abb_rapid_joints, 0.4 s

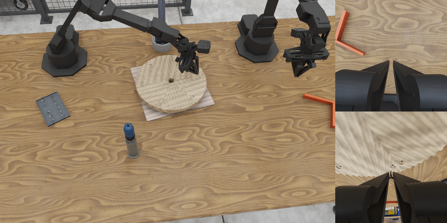R joints 72 37 68 -2 43 4, 260 124 842, 19 50 -84, -93 36 0, 6. L joints 1 -7 103 0 78 0, 401 468 955, 9 0 -100, -1 -100 0, 6. Camera 1031 -111 1744, -54 8 -84, 11 99 2
T_ROB_R: MoveAbsJ [71.9,36.9,68.2,-2.2,42.5,4.4], vmax, fine, tool0;
T_ROB_R: g_MoveTo 6.1;
T_ROB_L: MoveAbsJ [0.5,-6.5,103.2,-0.2,78.3,0.0], vmax, fine, tool0;
T_ROB_L: g_MoveTo 6.1;

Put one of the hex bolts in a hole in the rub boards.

T_ROB_R: MoveAbsJ [72.3,38.2,66.3,-2.2,42.5,4.2], vmax, fine, tool0;
T_ROB_R: g_MoveTo 0.0;
T_ROB_L: g_MoveTo 6.3;
